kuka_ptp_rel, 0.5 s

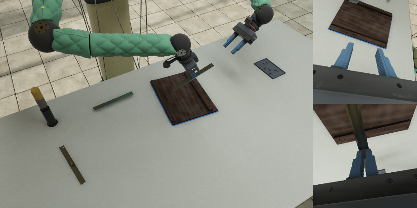R joints 66 26 -86 95 -103 63 -18, 751 85 172, 0 40 -92, -100 9 3, 7. L joints 42 63 -58 99 117 -60 104, 710 322 205, 0 -77 -64, -100 0 0, 48. Torso joints 841. Base. Camera 1434 -460 966, -58 30 -76, 47 88 -1

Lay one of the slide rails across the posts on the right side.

R: PTP_REL {A1 3.57, A2 -8.21, A3 -7.45, A4 -8.35, A5 -4.36, A6 13.13, A7 5.64}
R: GRIP(0.1)
L: PTP_REL {A1 10.27, A2 0.11, A3 -9.17, A4 5.21, A5 -31.88, A6 -13.14, A7 21.54}
